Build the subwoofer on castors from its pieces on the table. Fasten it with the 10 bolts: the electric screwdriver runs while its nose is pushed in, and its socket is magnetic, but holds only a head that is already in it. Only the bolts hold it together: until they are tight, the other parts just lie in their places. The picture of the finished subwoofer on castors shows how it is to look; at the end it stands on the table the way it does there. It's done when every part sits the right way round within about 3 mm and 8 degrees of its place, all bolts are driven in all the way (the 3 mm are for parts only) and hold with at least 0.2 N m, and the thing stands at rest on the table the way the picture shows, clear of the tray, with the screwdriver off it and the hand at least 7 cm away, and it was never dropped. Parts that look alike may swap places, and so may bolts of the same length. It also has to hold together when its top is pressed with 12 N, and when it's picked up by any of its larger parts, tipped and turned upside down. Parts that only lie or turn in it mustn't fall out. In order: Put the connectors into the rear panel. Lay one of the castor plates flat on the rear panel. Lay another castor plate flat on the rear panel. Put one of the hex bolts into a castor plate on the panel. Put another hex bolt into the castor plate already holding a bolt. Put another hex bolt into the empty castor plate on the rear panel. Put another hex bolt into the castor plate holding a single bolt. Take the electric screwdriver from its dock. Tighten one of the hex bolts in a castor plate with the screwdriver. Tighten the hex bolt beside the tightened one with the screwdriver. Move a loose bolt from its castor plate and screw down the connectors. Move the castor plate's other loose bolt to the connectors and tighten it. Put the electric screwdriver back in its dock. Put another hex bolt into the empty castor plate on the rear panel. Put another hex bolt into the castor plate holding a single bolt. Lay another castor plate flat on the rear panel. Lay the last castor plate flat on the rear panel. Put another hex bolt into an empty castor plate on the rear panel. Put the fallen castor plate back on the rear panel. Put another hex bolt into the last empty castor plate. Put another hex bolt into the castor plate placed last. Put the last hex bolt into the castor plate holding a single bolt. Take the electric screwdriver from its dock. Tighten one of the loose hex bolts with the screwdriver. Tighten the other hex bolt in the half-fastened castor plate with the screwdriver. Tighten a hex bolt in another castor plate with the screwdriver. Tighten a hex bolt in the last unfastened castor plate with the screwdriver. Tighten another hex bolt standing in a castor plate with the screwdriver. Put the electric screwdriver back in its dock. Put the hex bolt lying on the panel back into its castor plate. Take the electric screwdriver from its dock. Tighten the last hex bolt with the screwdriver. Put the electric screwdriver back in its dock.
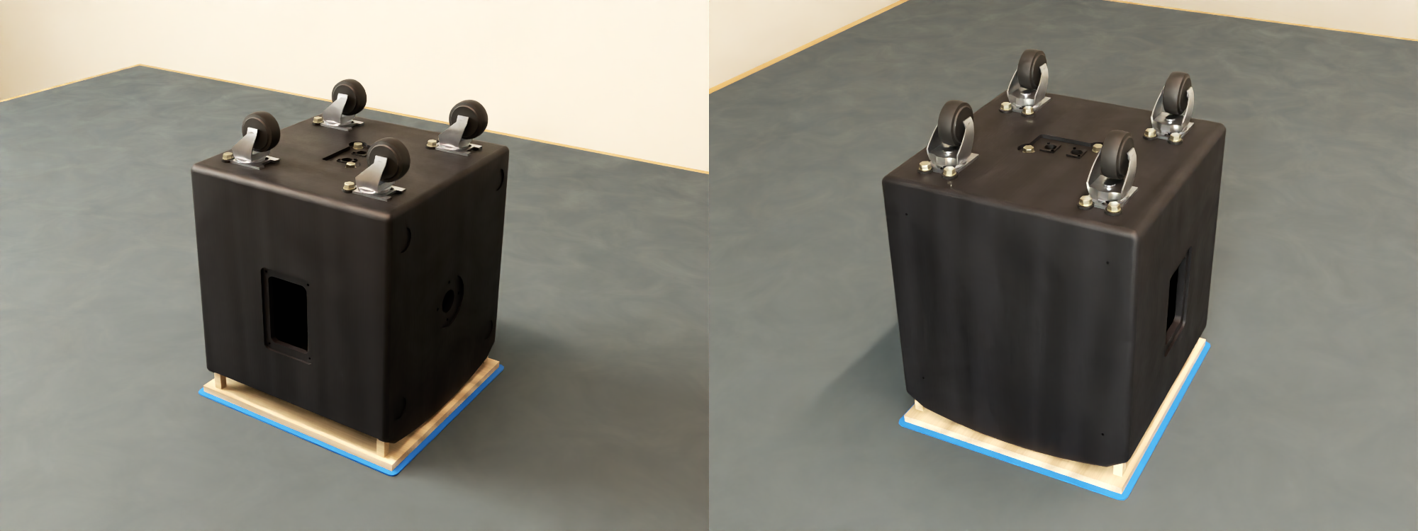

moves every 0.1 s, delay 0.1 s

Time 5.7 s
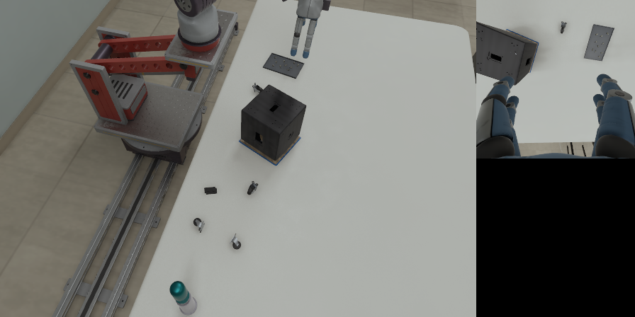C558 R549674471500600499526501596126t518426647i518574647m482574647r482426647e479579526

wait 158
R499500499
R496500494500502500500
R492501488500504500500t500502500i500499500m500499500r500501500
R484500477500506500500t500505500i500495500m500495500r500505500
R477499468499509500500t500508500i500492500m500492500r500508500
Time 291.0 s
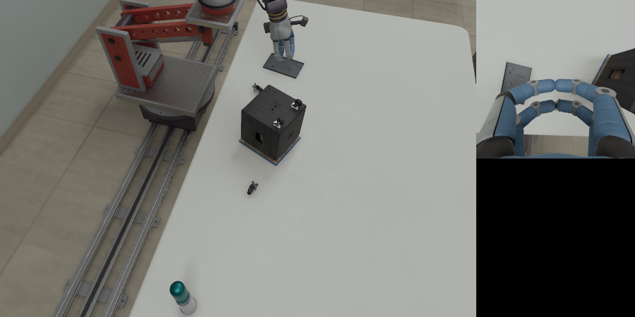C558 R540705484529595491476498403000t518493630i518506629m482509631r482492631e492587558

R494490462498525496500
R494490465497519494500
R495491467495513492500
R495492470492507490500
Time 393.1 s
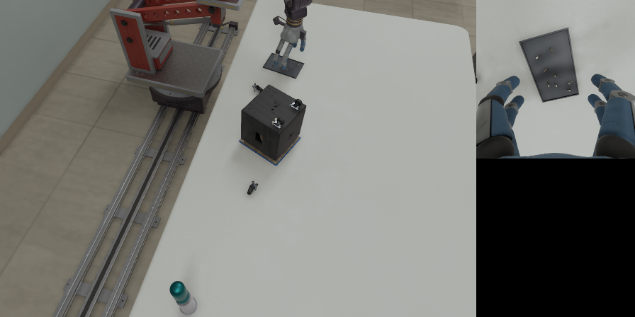C558 R549735523501600502565498576110t518437647i518563647m482562647r482437647e517602577

R501503505504532498500t500506500i500489500m500489500r500510500
R502503505504533498500t500505500i500489500m500489500r500510500
R503503505504534498500t500506499i500489499m500489498r500510499
R503503505504534498500t500507499i500489495m500488494r500511497
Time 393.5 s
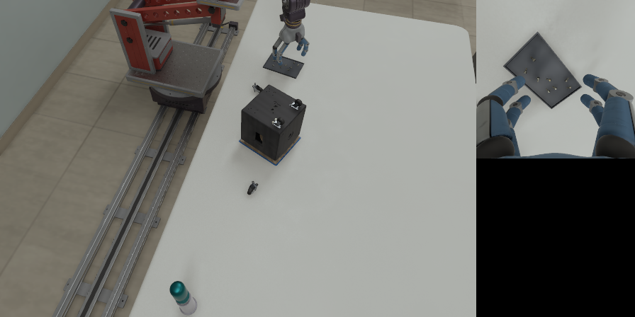C558 R550737525506600505592493538089t518445647i518550647m482549647r482449647e516603576

R503503504504533498500t500508500i500489491m500488490r500511493
R503502502504533498500t500509499i500489487m500489487r500511489
R502502501504533498500t500509495i500490488m500490489r500510486
R502503501503531498500t500509492i500490492m500490493r500510490
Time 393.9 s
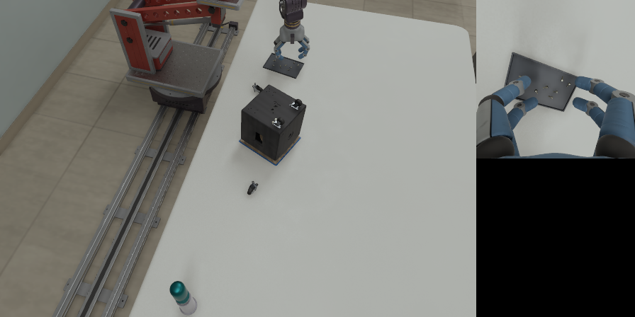C558 R551738526512599507599489490064t518455646i518535636m482534635r482464638e516603576

R502503501503530498500t500509489i500490497m500490498r500510495
R502503500504531498500t500509488i500490499m500490499r500510498
R501503499504533498500t500510492i500489500m500489500r500511500
R501503498504533498500t500508496i500489500m500489500r500511500
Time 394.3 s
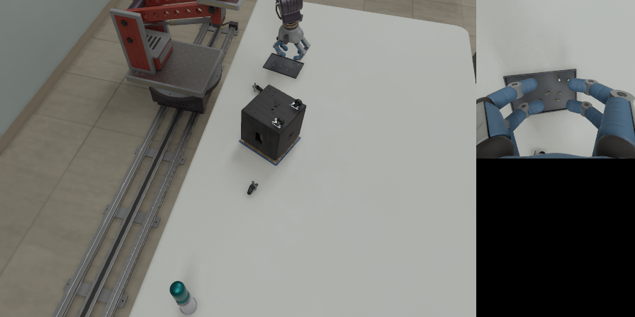C558 R552739527517598506584488447040t518468633i518523631m482522631r482476631e515603575

R500502498504533498500t500507499i500493500m500495500r500511500
R500503498503533498500t500506500i500494500m500495500r500505500
R500504499503531498500t500506500i500496500m500496500r500505500
R500507499503526498500t500508500m500497500
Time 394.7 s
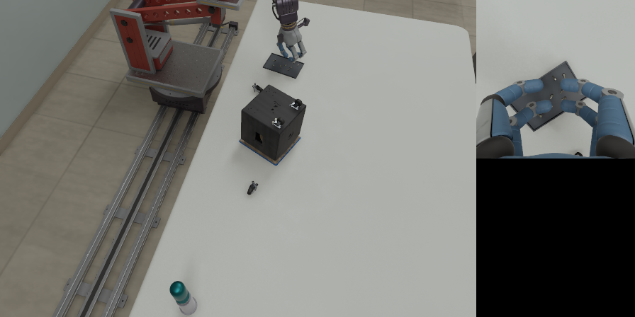C558 R552740526522598501549490413022t518476631i518514631m482514631r482486631e514603575

R499510499502520499500t500509500
R499513499501513499500t500506500
R500513500501506499500t500505500
R500511500500502500500t500501499i500497499m500497499r500503499
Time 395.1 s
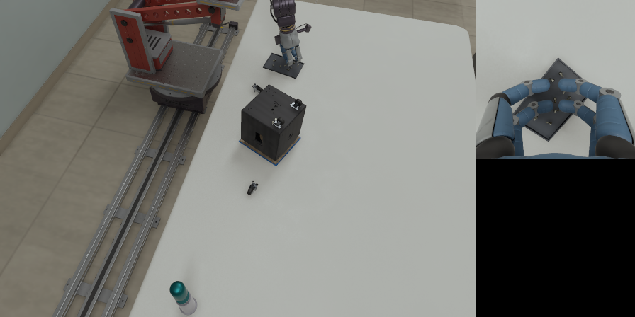C558 R552745525523597498525492404011t518485631i518512631m482512631r482488631e514604574

R500506499t500503497i500493496m500493496r500507496
Rt500501500i500501500m500501500r500499500
Rt500502501i500502501m500502501r500498501
hold
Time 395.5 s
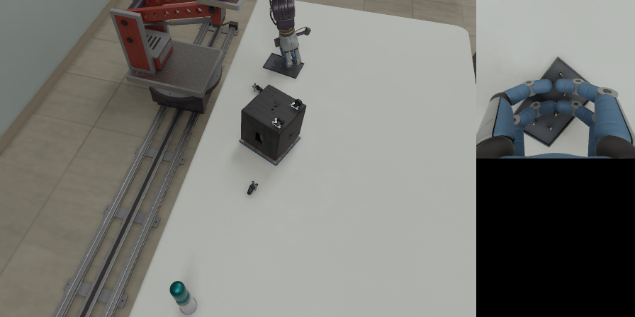C558 R552747525523597498524492403005t518488630i518509629m482509629r482491629e515606572

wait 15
R500501500
R500502500
R499504500501500500500
R499505500
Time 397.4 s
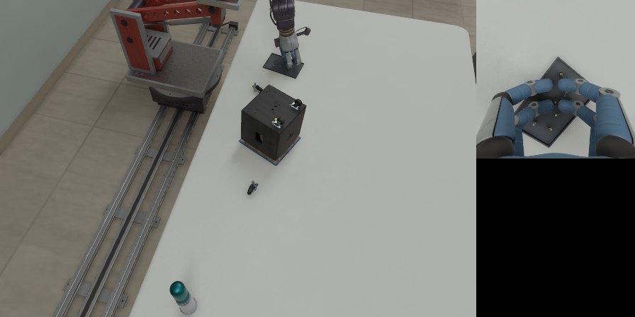C558 R552747525523597498524492403007t518489631i518511631m482511631r482489631e515606572

R499505500
R500503500
R500502500
R500502500
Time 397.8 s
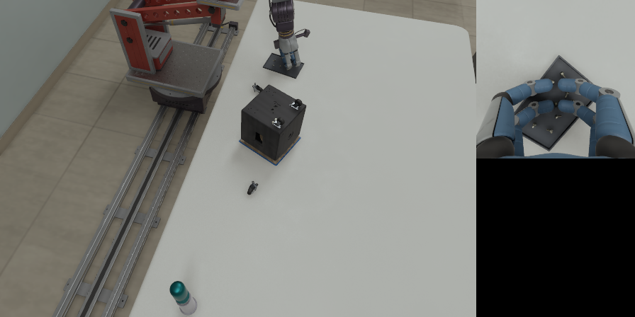C558 R552749525523597499525493403007t518489631i518511631m482511631r482489631e516607570

hold
hold
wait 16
R500500499500501500500
R500500499500503500500
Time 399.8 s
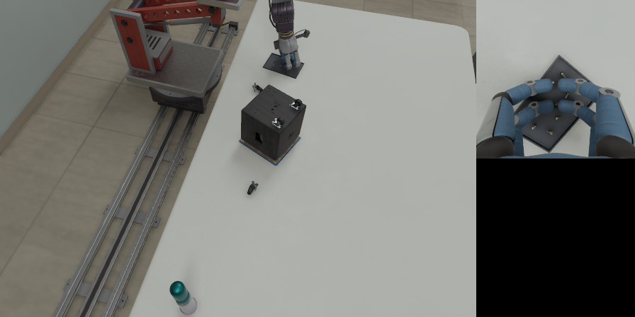C558 R552749525523597499524493403007t518489631i518511631m482511631r482489631e516608570

R500500499500504500500
hold
hold
hold
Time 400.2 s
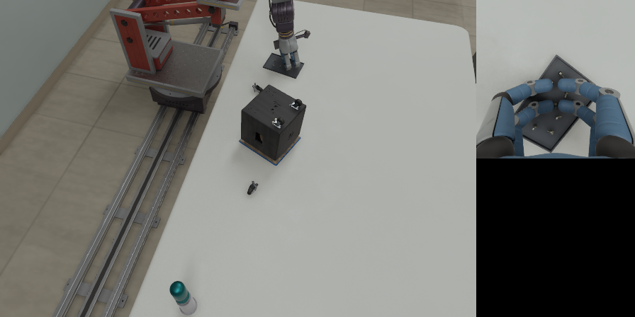C558 R552749525523597498521493402007t518489631i518511631m482511631r482489631e516608570

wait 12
Rt500501500i500499500m500499500r500501500
Rt500505500i500495500m500495500r500505500
Rt500505500
Rt500505500i500495500m500495500r500505500
Rt500500499i500499499m500498499r500502499
Ri500499498m500498498r500502498
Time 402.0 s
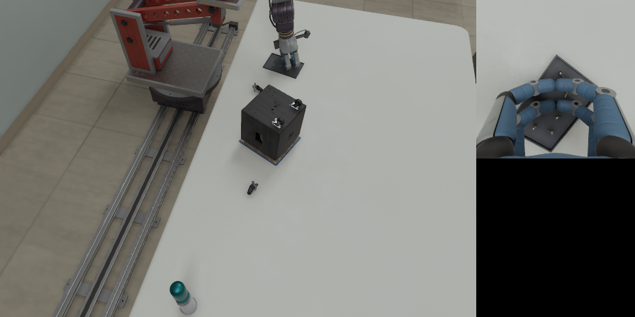C558 R552749525523597498521493402000t518493631i518507631m482509632r482492632e516608570

hold
Ri500499499
hold
hold
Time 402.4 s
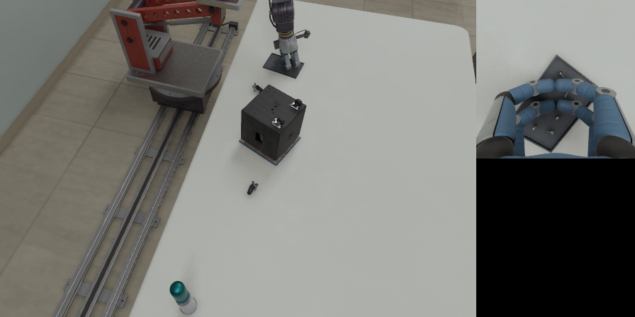C558 R552749525523597498521493402000t518492630i518507630m482509631r482491631e516608570

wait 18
Rm500497498r500503498
R500498500t500502499i500497498m500495497r500505497
R500494500
R499488499500501499500
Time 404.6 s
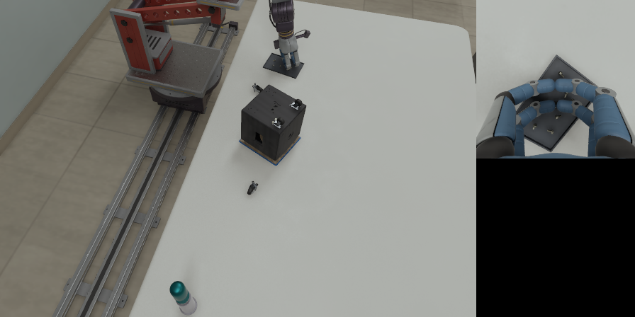C558 R552749525523597498521493402000t518493630i518506629m482509631r482491631e516608570

R498483497500501498500
R497475491499503496500
R497467484499505493500
R496463477498506490500
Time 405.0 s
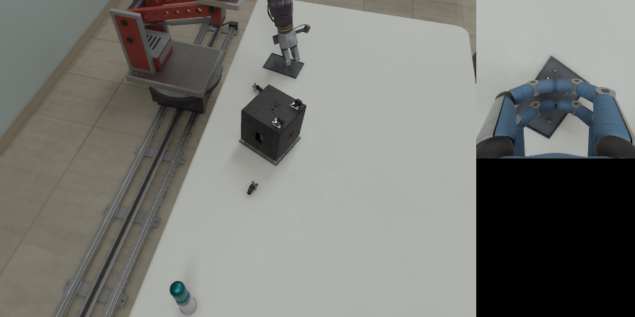C558 R551740522527596496517491402000t518493630i518506629m482509631r482491631e513604574

R496464473498508488500
R496463470497509487500
R496462467497510486500
R496464466497510486500
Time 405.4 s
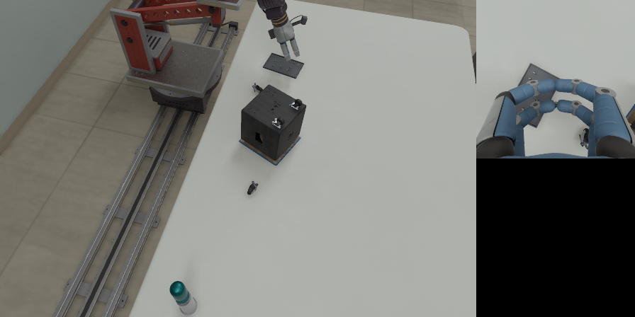C558 R550725511542590489504486401000t518493630i518506629m482509631r482491631e504598577

R496469466498509486500
R496473462497509486500
R496476456497510485500
R496479453497511485500
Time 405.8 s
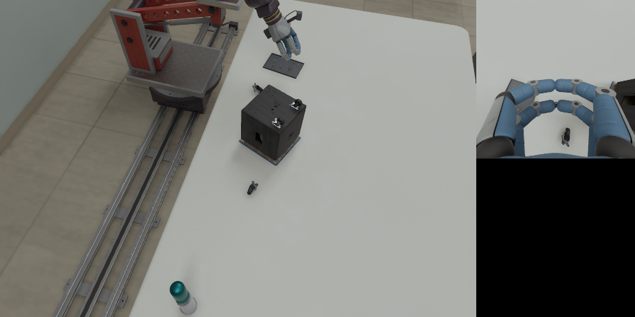C558 R549711495557579479487484402000t518493630i518506629m482509631r482491631e498597576

R496483451497511485500
R495487452497510486500
R493488454497509486500
R493488454496510486500
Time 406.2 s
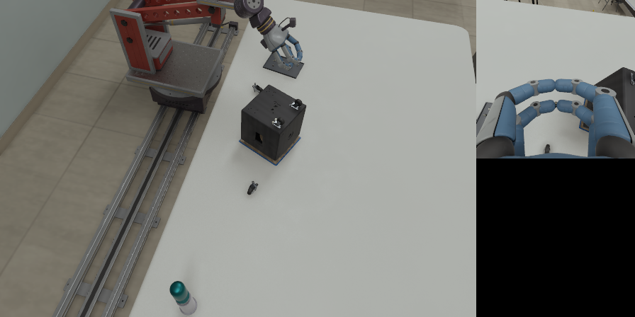C558 R548704474568565468470486406000t518493630i518506629m482509631r482492631e494603568

R495488453496510485500
R495490454497510486500
R493492456497510486500
R493495456497510486500
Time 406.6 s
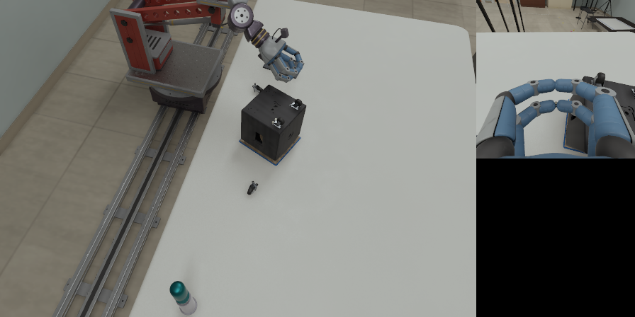C558 R546699455575550456454490412000t518493630i518506629m482509631r482492631e491611560

R493497455496510486500
R493499459497509487500
R493500466497508489500
R495500475498506492500
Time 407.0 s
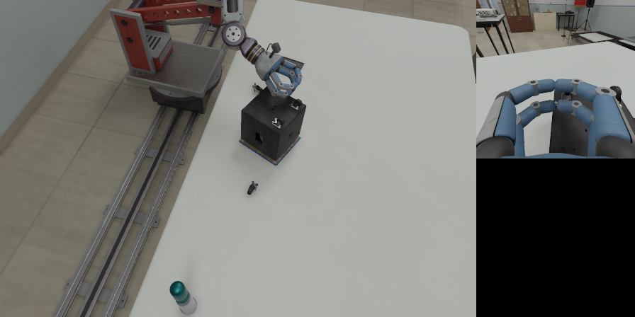C558 R543697437576533444442497419000t518493630i518506629m482509631r482492631e489622551

R497501482499505495500
R498500490499503497500
hold
hold
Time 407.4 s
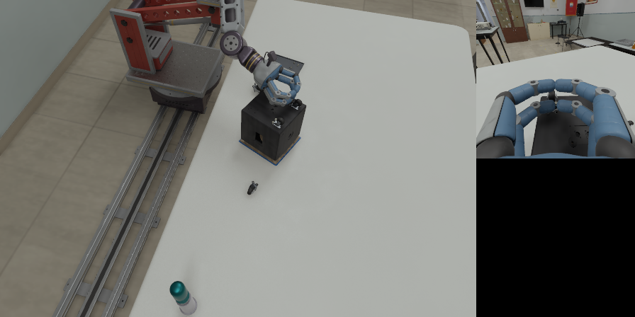C558 R542697430575527440438499422000t518493630i518506629m482509631r482492631e489629547

hold
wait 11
R500502500
R501505500t500501500i500499500m500496498r500504498
R501507500t500500499
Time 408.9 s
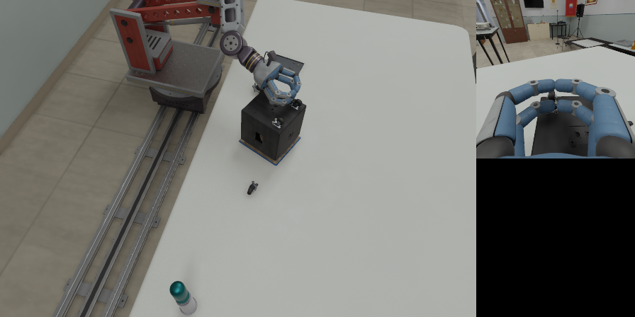C558 R542697430575527440437499422000t518493630i518506629m482509631r482492631e489629547

R500507500t500500499m500497498r500503498
R500506500t500500499
R500505500t500501500
Rt500500501i500499500m500497499r500503499
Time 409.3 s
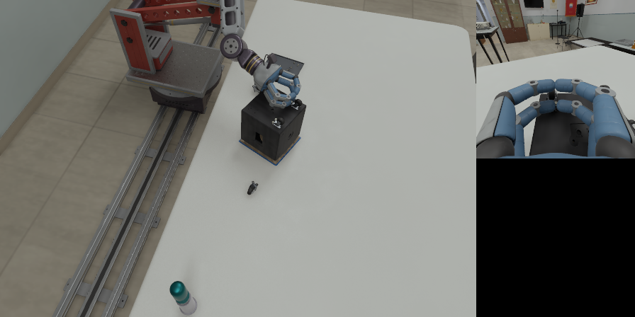C558 R542700430575527440437499422000t518492629i518506630m482509631r482492631e489630546

hold
Ri500500499
Rt500501499i500500499
hold
hold
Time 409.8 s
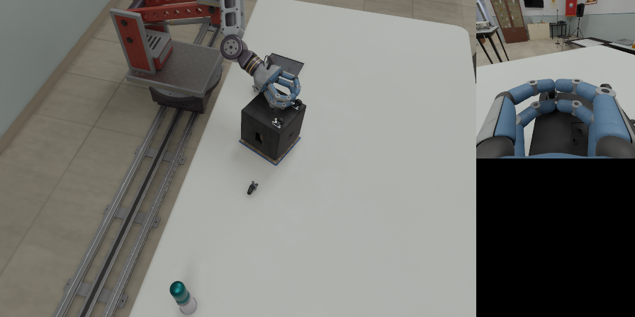C558 R542700430575527440437499422000t518493630i518507630m482509631r482492631e489630546

Ri500499500
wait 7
R499501501
R499502501
R500503500
hold
hold
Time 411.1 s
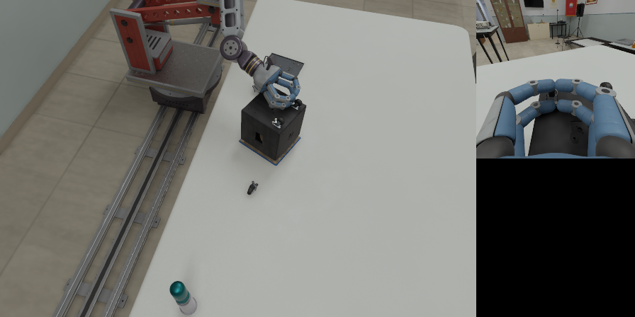C558 R542701430575527440437499422000t518493630i518507630m482509631r482492631e489631546

R500501500
hold
hold
hold
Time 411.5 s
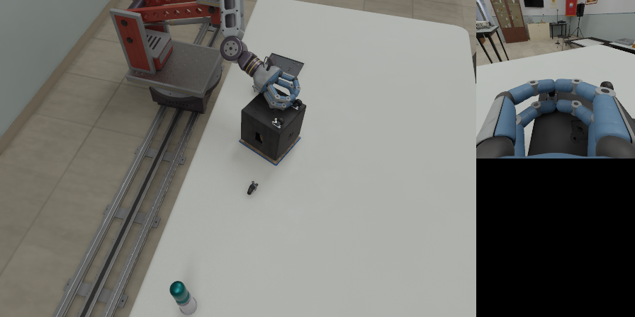C558 R542702430575527440437499422000t518493630i518506630m482508631r482493631e489631546

hold
hold
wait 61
R500498500t500502500i500498499m500496498r500504498
R500495500t500502499i500497498m500495497r500505497
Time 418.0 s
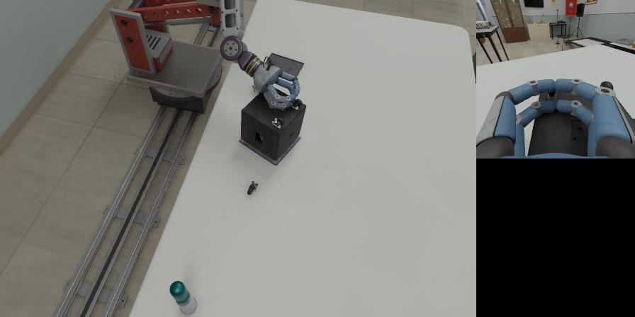C558 R542702430575527440437499422000t518493630i518506630m482508631r482493631e489631546

R500491503500499500500
R501488507500498501500
R502487514500495504500i500498499
R503489525500491506500
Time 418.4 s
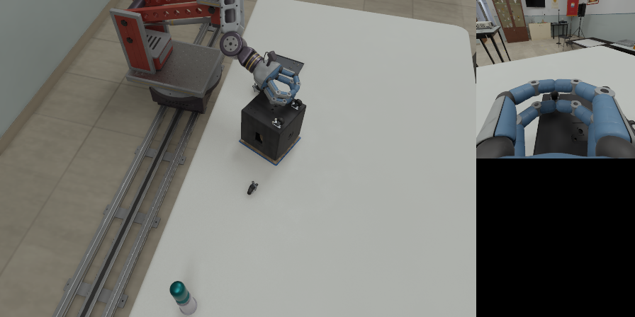C558 R542698432576528441439498421000t518494629i518505629m482508630r482493630e489628547

R503493535500488508500
R504496542500486510500
R505499544500484511500
R506502543500484511500
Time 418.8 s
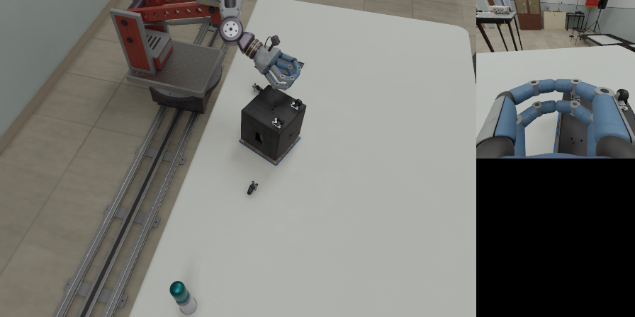C558 R544695448581537454454491412000t518494629i518505629m482506629r482494629e488619553

R506506540500485511500
R506508541500485511500
R505511542500484511500
R505513545500483511500
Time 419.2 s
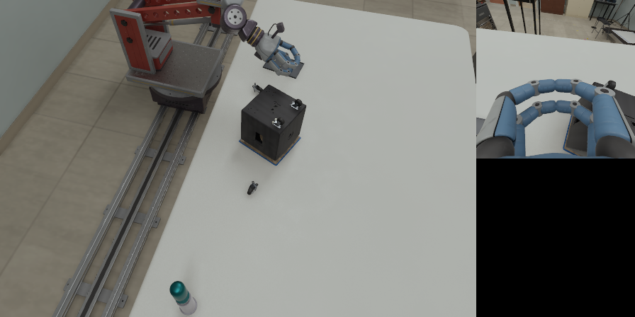C558 R546698466582550471476485404000t518494629i518505629m482506629r482494629e488612559

R504515546500483511500
R504514546500484511500
R505513545500484512500
R505513545500484512500
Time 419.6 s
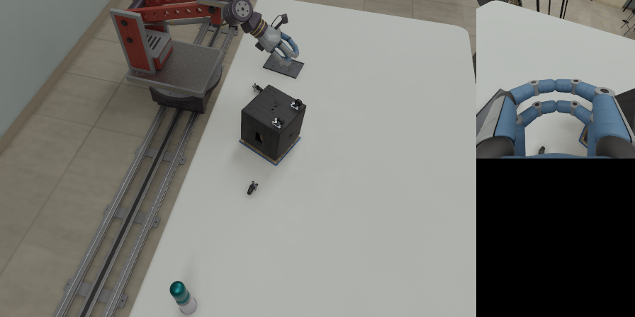C558 R547704485578562489501482402000t518494629i518505629m482506629r482494630e490607564

R504516543500484511500
R503519541500484511500
R502523538501484512500
R503528535501484512500
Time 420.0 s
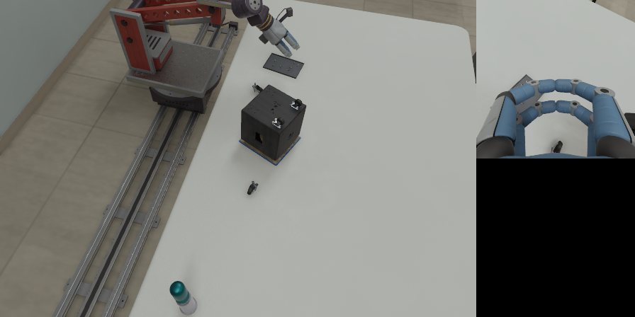C558 R548712503567574505526483405000t518494629i518505629m482506629r482494630e494603569

R503534532500484511500
R503537532500484511500
R501536531500484511500
R501535530500485511500
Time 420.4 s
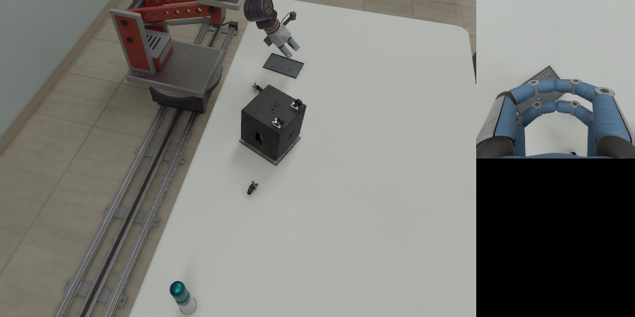C558 R548726518552584519549489413000t518494629i518505629m482506629r482494630e499604568

R501533527499486510500
R502532526500487510500
R501529522500489509500
R501525515500492506500
